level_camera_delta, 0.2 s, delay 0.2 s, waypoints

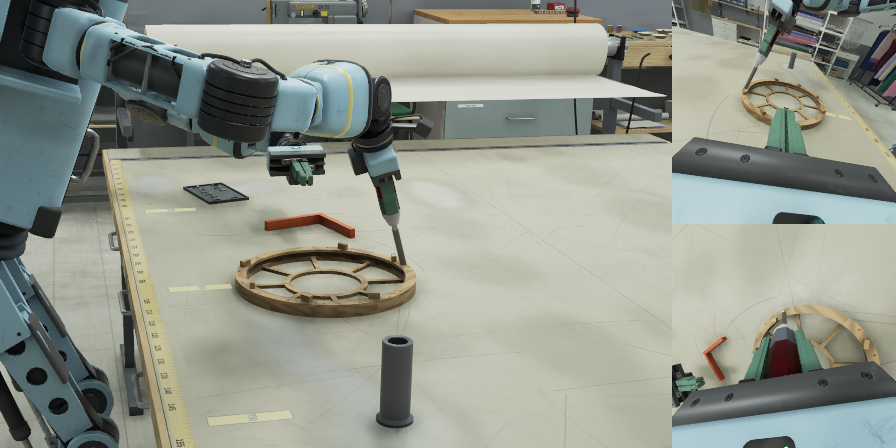R 99 467 1762, 24 90 36, 21 32 -93, 32. L -47 497 2025, 24 14 -96, -97 0 -24, 2. Base. Camera 620, 1 28 96, 100 -2 0

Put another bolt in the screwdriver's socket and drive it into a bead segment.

R471453534500500500468 L500501501500500502499 B500500500
